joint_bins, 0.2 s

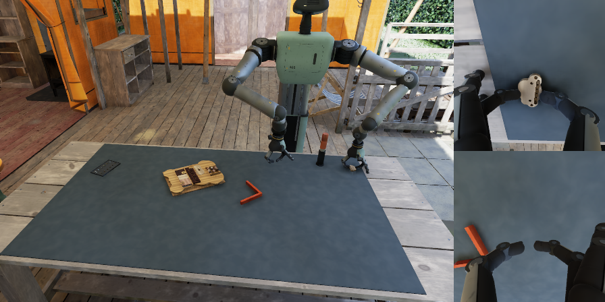R joints 69 29 -101 99 -71 -23 37, 439 -124 99, 1 -2 -100, -51 86 -2, 14, tips 0 -17 129, 23 102 129, 0 15 130, -23 101 131. L joints 64 60 -123 107 -39 -29 -148, 313 345 7, 0 4 -100, -11 -99 -4, 28, tips 0 25 129, 23 -80 144, 0 -21 131, -23 -81 144. Torso joints 870. Base. Camera 1812 -234 987, -85 -10 -52, -11 99 0

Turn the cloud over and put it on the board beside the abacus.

128 128 128 128 128 128 128 28 128 128 128 128 128 128 128 128 128 128 128 128 131 131 129 134 123 127 130 26 128 128 128 128 128 128 128 128 128 128 128 128 128 128 128 128
